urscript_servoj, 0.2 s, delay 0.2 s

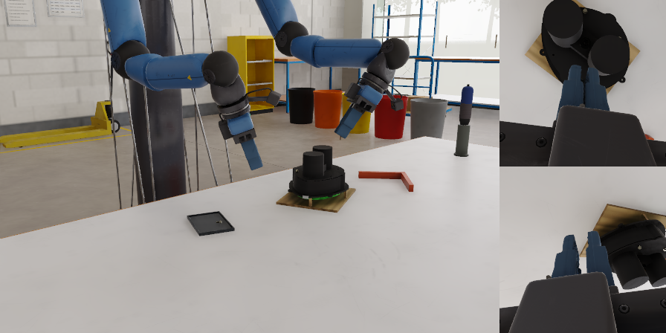R joints -8 5 89 20 -88 134, 478 -85 128, 5 36 -93, -82 55 17, 13. L joints 6 25 64 27 -109 -129, 519 167 170, -29 -46 -84, -80 60 -6, 6. Torso joints 804. Base. Camera 1276 -755 389, -75 61 -25, 64 77 -1
servoj([-0.1324, 0.0867, 1.5573, 0.3504, -1.5316, 2.3354]) # right
rq_move(221) # right
servoj([0.1086, 0.4445, 1.1192, 0.4766, -1.9092, -2.2596]) # left
rq_move(239) # left
set_torso([0.804])
set_base([0.000, 0.000, 0.0000])

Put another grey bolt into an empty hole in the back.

servoj([-0.1460, 0.1737, 1.3626, 0.0489, -1.6099, 2.8019]) # right
servoj([0.0121, 0.5216, 0.9161, 0.2078, -1.8029, -2.6485]) # left
rq_move(255) # left
set_base([0.000, 0.000, 0.0003])
